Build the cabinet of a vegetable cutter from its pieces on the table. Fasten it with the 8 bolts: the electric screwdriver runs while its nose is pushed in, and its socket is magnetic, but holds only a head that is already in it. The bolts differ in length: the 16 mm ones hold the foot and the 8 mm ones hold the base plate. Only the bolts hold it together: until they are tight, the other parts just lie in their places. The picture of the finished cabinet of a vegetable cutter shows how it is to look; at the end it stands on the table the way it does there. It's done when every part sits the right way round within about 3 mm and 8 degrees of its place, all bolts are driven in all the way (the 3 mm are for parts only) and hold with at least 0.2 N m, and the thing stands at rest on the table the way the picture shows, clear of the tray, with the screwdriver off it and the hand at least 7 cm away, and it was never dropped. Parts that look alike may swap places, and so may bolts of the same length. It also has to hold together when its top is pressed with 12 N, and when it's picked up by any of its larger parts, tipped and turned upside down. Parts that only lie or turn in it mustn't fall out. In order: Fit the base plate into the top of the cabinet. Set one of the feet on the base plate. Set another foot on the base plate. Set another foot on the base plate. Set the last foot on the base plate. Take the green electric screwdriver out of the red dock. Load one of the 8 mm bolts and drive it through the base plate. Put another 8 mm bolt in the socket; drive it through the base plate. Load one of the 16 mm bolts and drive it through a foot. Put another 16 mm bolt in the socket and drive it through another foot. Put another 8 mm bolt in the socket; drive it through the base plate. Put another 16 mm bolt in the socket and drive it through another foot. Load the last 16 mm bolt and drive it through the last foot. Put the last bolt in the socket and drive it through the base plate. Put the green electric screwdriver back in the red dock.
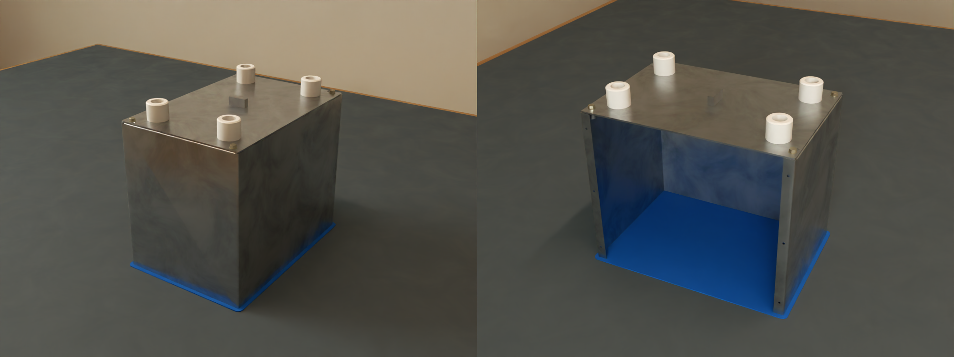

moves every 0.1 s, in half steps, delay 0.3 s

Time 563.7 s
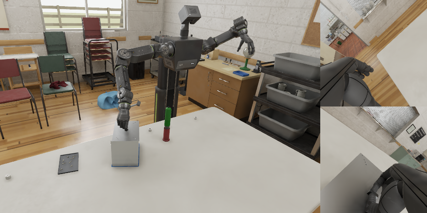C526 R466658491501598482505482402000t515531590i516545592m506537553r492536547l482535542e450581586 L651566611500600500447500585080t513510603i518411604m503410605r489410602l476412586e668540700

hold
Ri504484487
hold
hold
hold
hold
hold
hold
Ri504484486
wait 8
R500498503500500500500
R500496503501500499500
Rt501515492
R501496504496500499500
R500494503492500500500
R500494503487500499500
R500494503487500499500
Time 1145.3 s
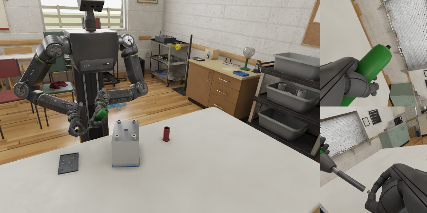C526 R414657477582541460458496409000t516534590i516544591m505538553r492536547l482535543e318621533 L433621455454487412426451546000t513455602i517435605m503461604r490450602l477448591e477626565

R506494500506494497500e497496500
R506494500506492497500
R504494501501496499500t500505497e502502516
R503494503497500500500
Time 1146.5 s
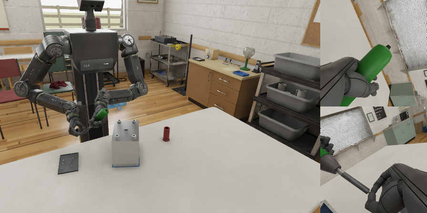C526 R415655477585542467464499407000t516534590i516544591m505538553r492536547l482535543e318620535 L433621455454487412426451546000t513455602i517435605m503461604r490450602l477448591e477626565

hold
hold
hold
hold
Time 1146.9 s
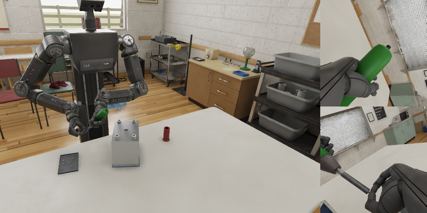C526 R415655477585542467464499407000t516534590i516544591m505538553r492536547l482535543e318620535 L433621455454487412426451546000t513455602i517435605m503461604r490450602l477448591e477626565

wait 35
Lt500475486
hold
hold
hold
hold
hold
hold
hold
hold
hold
hold
hold
hold
hold
hold
hold
hold
hold
hold
hold
Lm502513493
hold
hold
hold
hold
hold
hold
hold
Lt501475486
hold
hold
hold
Lm502514492
hold
hold
Lm502513493
hold
hold
hold
hold
hold
hold
hold
hold
hold
Ri500497498
hold
hold
Rt501505496
Lm502514493
hold
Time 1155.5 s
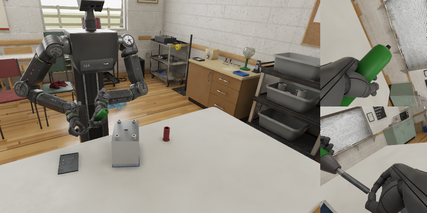C526 R415655477585542467464499407000t516534590i516545591m505538553r492536547l482535543e318620535 L433621455454487412426451546000t513455602i517435605m503461604r490450602l477448591e477626565

hold
Lm502514492
hold
hold
hold
hold
hold
hold
hold
hold
Rt500505497
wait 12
R500500503
Rt500502499i500499500
Rt500499500i500501500
hold
Rt500498500i500502500
Rt500496500i500504500m500500501r500499501l500499501
Rt499495500i499505500m500499505r500498503
Rm500498506r500499505l500498504
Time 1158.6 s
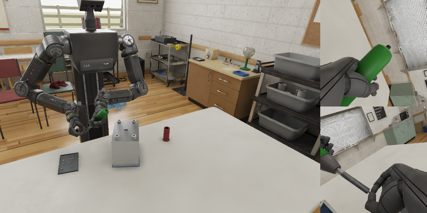C526 R415655477585542467464499407000t516533590i516545591m505538553r492536547l482535543e318620536 L433621455454487412426451546000t513455602i517435605m503461604r490450602l477448591e476626565

Ri499503501m500499506r500499504l500499503
Rm500500505
Rm500501503r500500502l500500501
Rm500500502r500500502l500500501
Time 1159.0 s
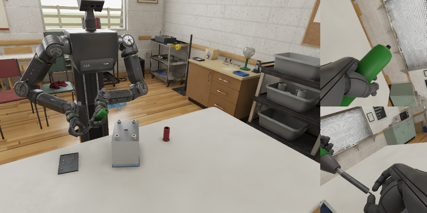C526 R415655477585542467464499407002t515529590i515550591m505536557r492534550l482534544e318620536 L433621455454487412426451546000t513455602i517435605m503461604r490450602l477448591e477626565

Rm500500501
R499498504r500500502l501500503
R496498504r500500502e500500514
R487498507 L501496501
R477498512500498500500e488490530 L504494501
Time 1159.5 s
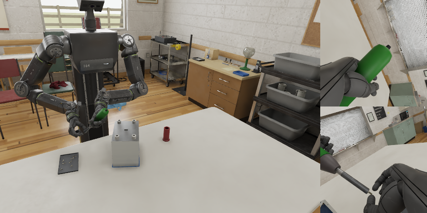C526 R415655477585542467464499407004t515528590i515552592m506536562r492534554l482533547e318620536 L433621455454487412426451546000t513455602i517435605m503461604r490450602l477448591e477626565

R470496513499494504500 L510488498
R468496516496490510500e469476517 L516480496
R472496512493482516500e467472502 L523468497499502496500
R479496507490474521500 L530460501494504492500
